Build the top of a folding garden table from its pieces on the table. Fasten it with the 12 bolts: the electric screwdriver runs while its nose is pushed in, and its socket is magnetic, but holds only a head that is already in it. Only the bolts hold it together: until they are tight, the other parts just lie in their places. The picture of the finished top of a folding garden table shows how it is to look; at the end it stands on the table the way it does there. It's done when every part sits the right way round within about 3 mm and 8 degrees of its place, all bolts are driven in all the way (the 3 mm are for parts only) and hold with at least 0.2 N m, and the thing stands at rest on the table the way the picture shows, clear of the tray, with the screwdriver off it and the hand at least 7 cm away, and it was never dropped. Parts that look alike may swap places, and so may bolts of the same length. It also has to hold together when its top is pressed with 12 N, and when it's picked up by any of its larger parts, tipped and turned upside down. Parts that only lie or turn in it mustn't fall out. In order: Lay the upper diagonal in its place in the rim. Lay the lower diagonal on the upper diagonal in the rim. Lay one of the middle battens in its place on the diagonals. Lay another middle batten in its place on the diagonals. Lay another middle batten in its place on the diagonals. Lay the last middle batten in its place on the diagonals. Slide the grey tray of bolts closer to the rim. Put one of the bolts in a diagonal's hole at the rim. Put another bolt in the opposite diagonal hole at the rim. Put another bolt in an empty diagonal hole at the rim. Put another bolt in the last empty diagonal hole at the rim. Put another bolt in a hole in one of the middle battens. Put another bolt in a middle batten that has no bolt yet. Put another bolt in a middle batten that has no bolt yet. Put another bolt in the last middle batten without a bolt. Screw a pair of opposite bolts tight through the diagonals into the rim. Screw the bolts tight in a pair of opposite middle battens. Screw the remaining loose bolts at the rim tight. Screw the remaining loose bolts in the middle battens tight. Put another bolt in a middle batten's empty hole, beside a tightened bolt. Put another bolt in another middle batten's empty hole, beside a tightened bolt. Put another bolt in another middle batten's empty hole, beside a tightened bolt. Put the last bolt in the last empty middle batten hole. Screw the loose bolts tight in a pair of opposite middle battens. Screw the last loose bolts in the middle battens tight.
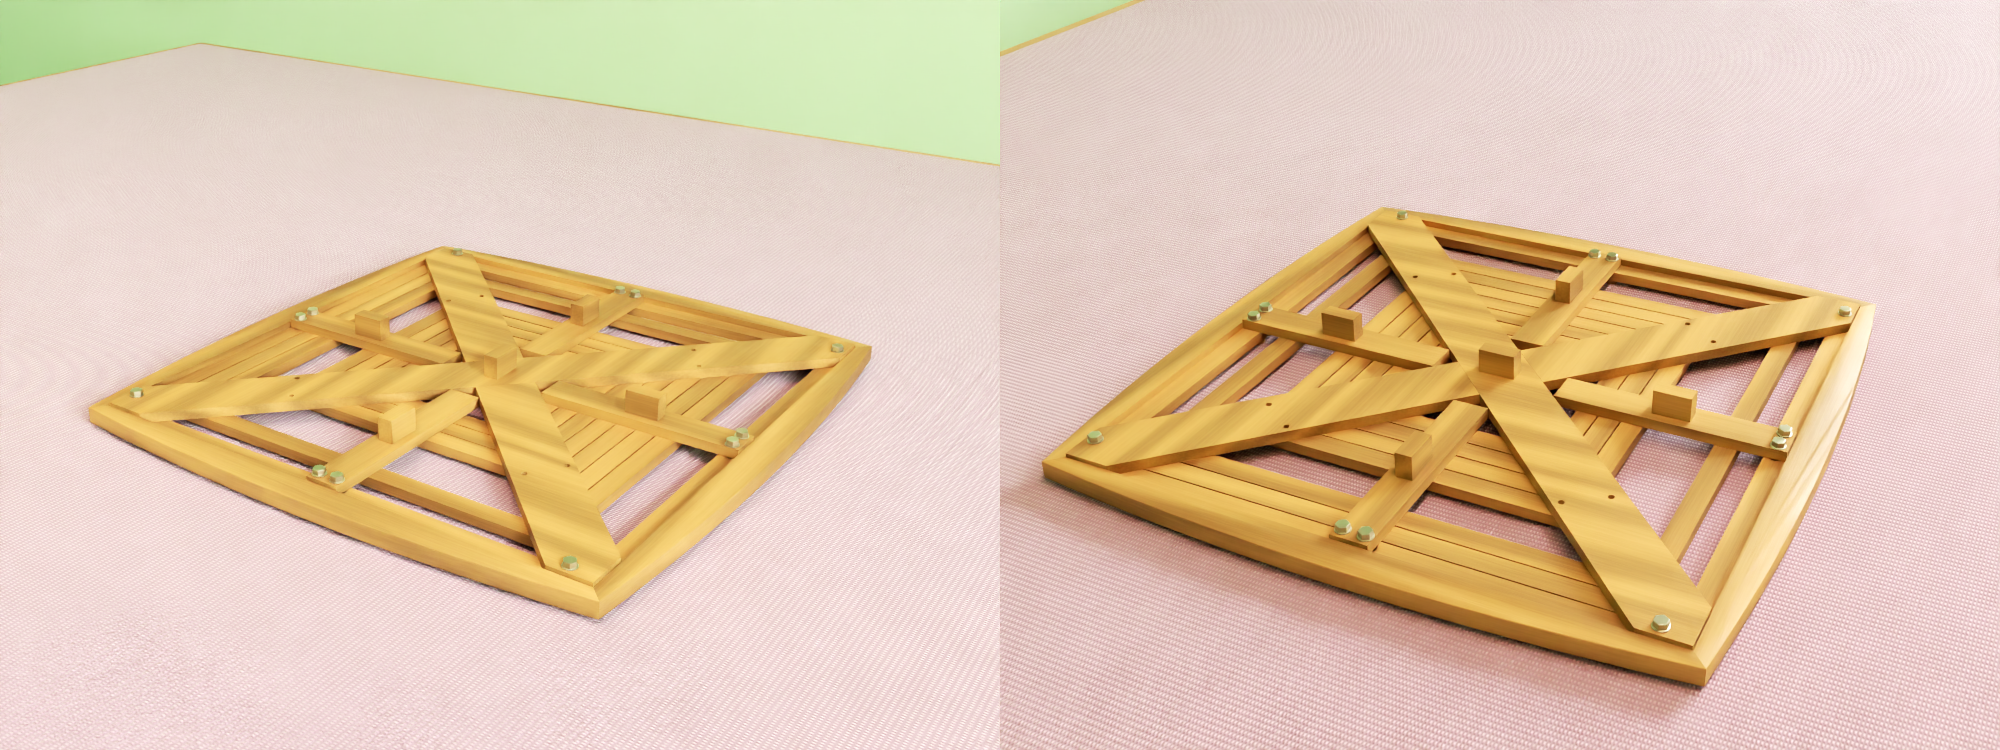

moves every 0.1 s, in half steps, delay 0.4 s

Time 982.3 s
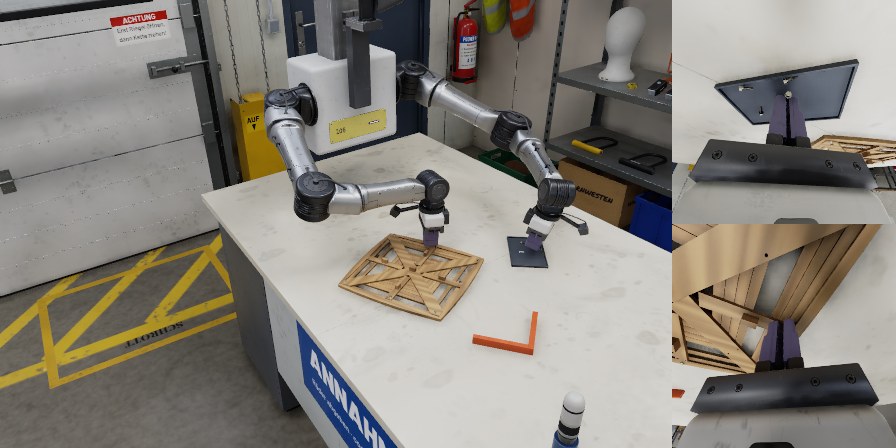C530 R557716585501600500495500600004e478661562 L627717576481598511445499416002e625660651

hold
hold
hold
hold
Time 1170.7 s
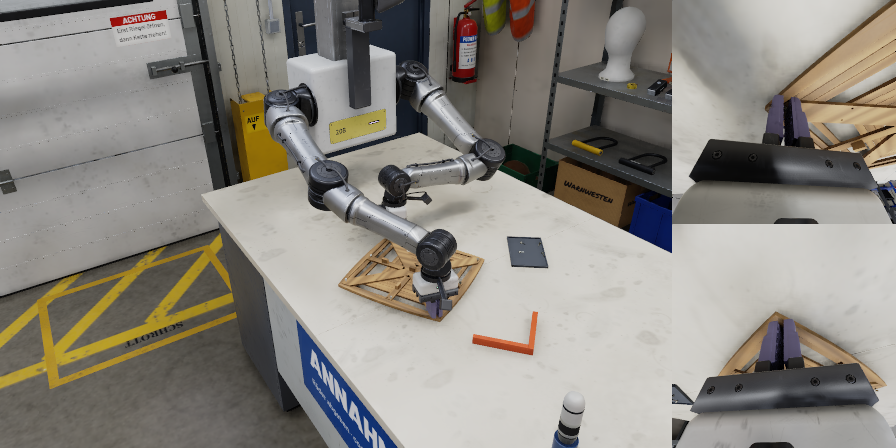C530 R547718512500600501403500475005e487654563 L533719603501600499509499400006e604678641

R500500500500530500500
R500500500500576500500
R500502500500604500500 L500502500
R500502500500610500500 L500508500
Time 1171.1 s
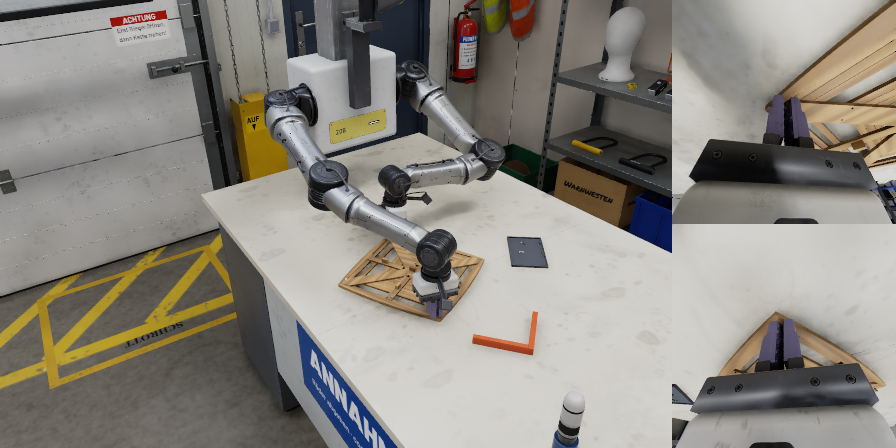C530 R547718512500600501403500474005e487654563 L533719603501600499509499400006e604678641

R500502500500612500500 L500514500
R500502500500612500500 L500520500
R500502500500612500500 L500526502e500504504
R500500500500612500500 L500530502
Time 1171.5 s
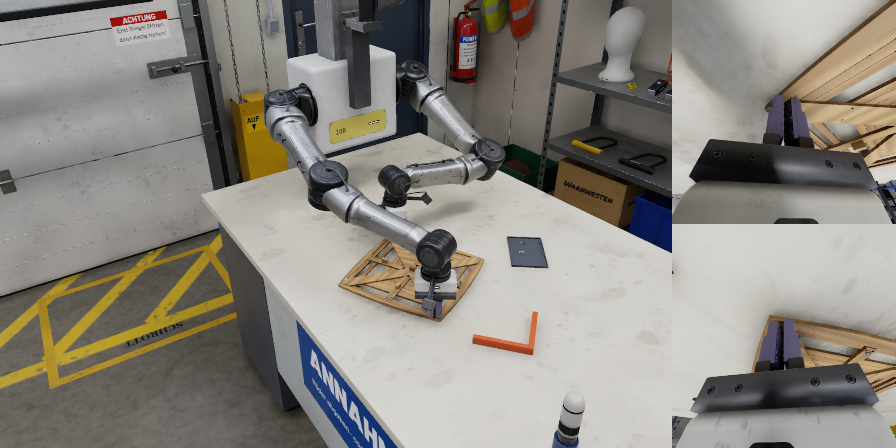C530 R548718513500600501403500522005e487654563 L533719603501600499509499400006e604678641

R500500500500612500500 L500532502500528500500
R500500500498612500500 L500532502500570500500
R500500500498612500500 L502532504500596500500
R500502500500612498500 L502532504500606500500e508474488
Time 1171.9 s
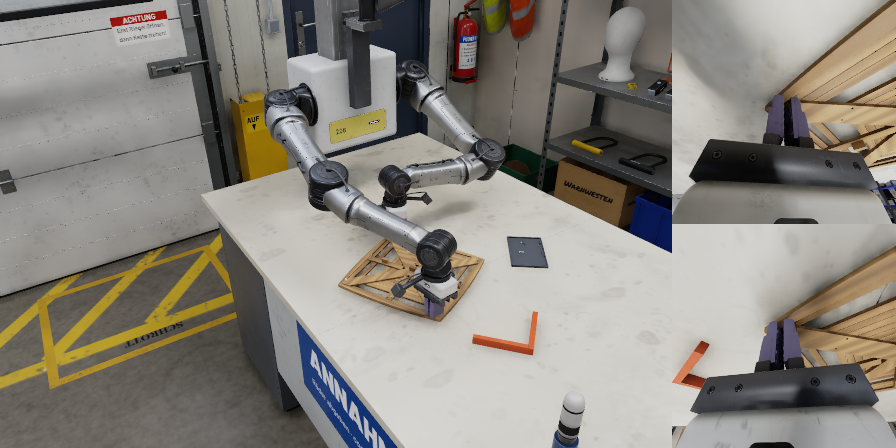C530 R549718512501600501453499588005e487655563 L533719603501600499509499400006e604678640

R500502500500612498500 L502532502500606498500
R500500500500612500500 L500532502500606498500
R500500500500612500500 L500532502500606500500e502476490
R500500500500612500500 L500532502500606500500
